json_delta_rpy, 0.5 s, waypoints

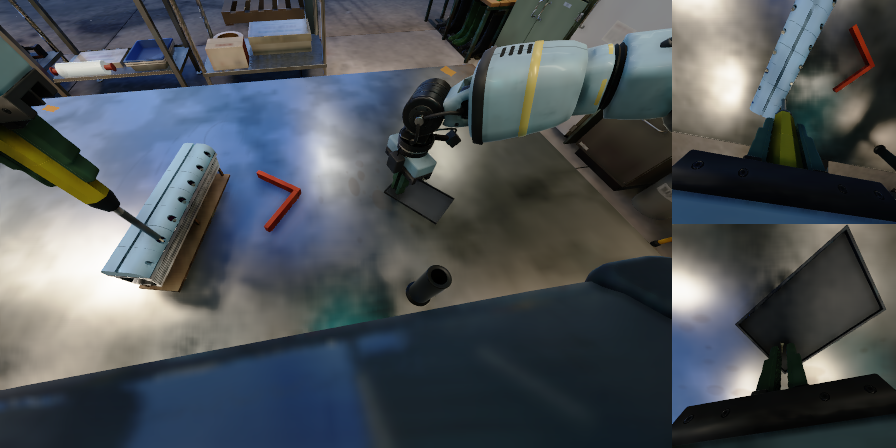R 551 -231 775, 0 1 -100, -97 -24 0, 10. L 443 266 1022, 0 -1 -100, 0 -100 1, 30. Base. Camera 207 -11 1212, 51 -9 -85, -17 -99 0

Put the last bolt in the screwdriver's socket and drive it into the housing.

{"right": {"position": {"x": 0.0, "y": 0.0, "z": -2.0}, "rotation": {"roll": 0.0, "pitch": 0.1, "yaw": 0.0}}, "left": {"position": {"x": 0.8, "y": 0.1, "z": -2.6}, "rotation": {"roll": 0.0, "pitch": 0.1, "yaw": 0.0}, "grip": 0.00}}
